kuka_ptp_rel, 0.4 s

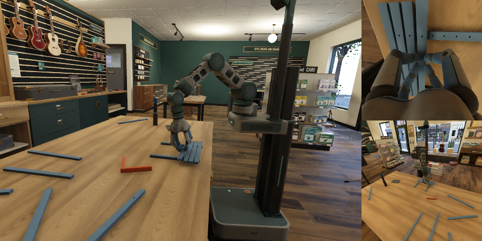R joints -63 40 48 92 -10 49 83, 479 337 43, -19 4 -98, 58 -80 -14, 22, tips 0 -20 156, 21 0 155, 0 21 156, -20 0 156. Torso joints 593. Base. Camera 474 1295 398, 2 -98 -21, -100 -3 4

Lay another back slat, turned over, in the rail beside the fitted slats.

PTP_REL {A1 -0.14, A2 0.22, A3 -0.06, A4 0.47, A5 0.33, A6 -0.87, A7 -0.42}
GRIP(6.7)
